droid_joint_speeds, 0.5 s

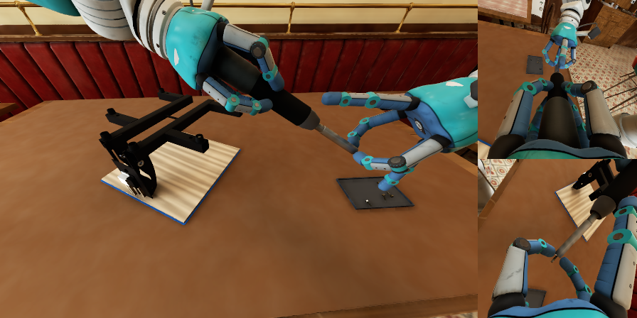R joints 65 64 -83 118 -76 31 -129, 375 -110 959, 0 71 -71, 100 0 -1, 14, tips 0 -13 111, 96 0 108, 0 14 111, -96 0 108. L joints 75 58 -89 119 -47 14 -86, 374 25 1038, 0 -89 -45, -46 -40 79, 22, tips 0 17 122, 17 0 123, 0 -18 122, -18 0 123. Torso joints 513. Base. Head 12 42. Camera 158 17 1113, 73 16 -67, 21 -98 0

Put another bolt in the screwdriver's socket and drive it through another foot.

[0.03, 0.16, 0.06, 0.06, 0.12, 0.11, 0.00, 0.89, 0.000, 0.000, 0.000, 0.000, 0.000, 0.000, 0.000, 0.000, 0.000, 0.000, 0.000, 0.000, 0.08, 0.23, 0.02, 0.10, 0.02, 0.16, 0.04, 0.94, 0.000, 0.000, 0.000, 0.000, 0.000, 0.000, 0.000, 0.000, 0.000, 0.000, 0.000, 0.000, 0.000, 0.000, 0.000, 0.000, 0.00, 0.00]
